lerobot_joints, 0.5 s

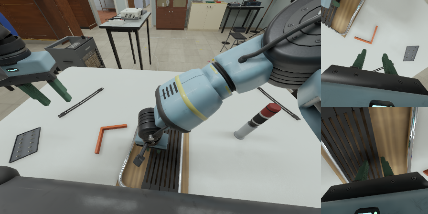R joints 142 -8 -127 107 -75 47 -73, 360 51 41, 0 1 -100, 10 100 1, 36. L joints 130 68 -74 121 108 -110 76, 397 329 288, 0 0 -100, -35 94 0, 46. Torso joints 373. Base. Head 5 50. Camera 204 7 511, 64 5 -76, 8 -100 0
{"right_j1.pos": 142.0, "right_j2.pos": -7.9, "right_j3.pos": -126.8, "right_j4.pos": 107.2, "right_j5.pos": -75.3, "right_j6.pos": 46.9, "right_j7.pos": -72.7, "right_grip.pos": 33, "left_j1.pos": 130.5, "left_j2.pos": 68.5, "left_j3.pos": -73.7, "left_j4.pos": 120.9, "left_j5.pos": 107.9, "left_j6.pos": -110.3, "left_j7.pos": 76.4, "left_grip.pos": 42, "t1.pos": 373.4, "forward.pos": 0.0, "left.pos": 0.0, "turn_left.pos": 0.0, "pan.pos": 4.9, "tilt.pos": 49.7}

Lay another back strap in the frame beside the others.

{"right_j1.pos": 144.3, "right_j2.pos": -6.0, "right_j3.pos": -123.8, "right_j4.pos": 108.4, "right_j5.pos": -72.7, "right_j6.pos": 49.6, "right_j7.pos": -74.2, "right_grip.pos": 33, "left_j1.pos": 130.5, "left_j2.pos": 68.5, "left_j3.pos": -73.7, "left_j4.pos": 120.9, "left_j5.pos": 107.9, "left_j6.pos": -110.3, "left_j7.pos": 76.4, "left_grip.pos": 42, "t1.pos": 373.4, "forward.pos": 0.0, "left.pos": -0.2, "turn_left.pos": 0.0, "pan.pos": 4.8, "tilt.pos": 49.7}
